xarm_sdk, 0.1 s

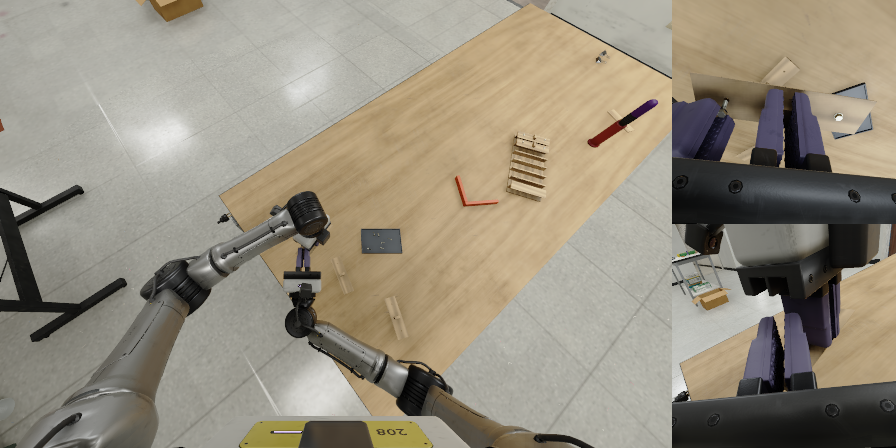R 382 87 978, 99 0 16, 0 -100 -2, 6. L 428 62 962, 0 -1 -100, 82 -58 0, 7. Base. Head 0 69. Camera 216 0 1612, 37 0 -93, 0 -100 0
right.set_servo_cartesian([381.8, 87.3, 977.8, -6.8, -80.6, -173.4])
right.set_gripper_position(55)
left.set_servo_cartesian([428.2, 61.5, 962.4, 180.0, 0.4, 54.7])
left.set_gripper_position(60)
base.move(0.0, 0.0, 0.0)
head.move(0.0, 68.5)

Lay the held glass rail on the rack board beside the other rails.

right.set_servo_cartesian([381.8, 87.3, 976.0, -6.8, -80.6, -173.4])
right.set_gripper_position(32)
left.set_servo_cartesian([427.9, 61.6, 962.5, 180.0, 0.5, 54.6])
left.set_gripper_position(0)
